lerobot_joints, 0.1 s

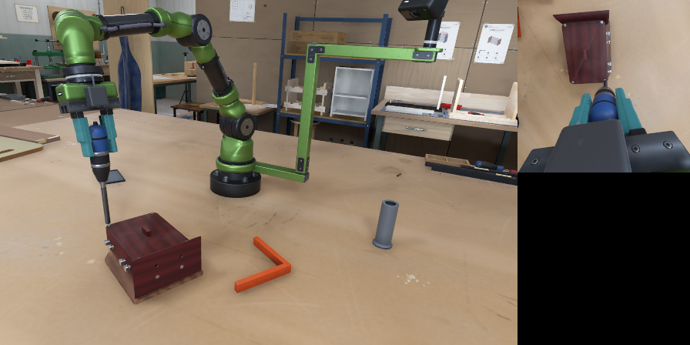R joints 18 28 12 71 -22 96 -111, 482 -38 247, 6 21 -98, 96 -28 0, 36. Camera 928 512 450, -85 -39 -35, -44 90 5
{"j1.pos": 17.7, "j2.pos": 27.8, "j3.pos": 11.7, "j4.pos": 71.0, "j5.pos": -21.9, "j6.pos": 96.3, "j7.pos": -111.2, "grip.pos": 38}

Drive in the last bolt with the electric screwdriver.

{"j1.pos": 17.4, "j2.pos": 28.0, "j3.pos": 11.7, "j4.pos": 69.3, "j5.pos": -22.8, "j6.pos": 98.3, "j7.pos": -111.6, "grip.pos": 28}
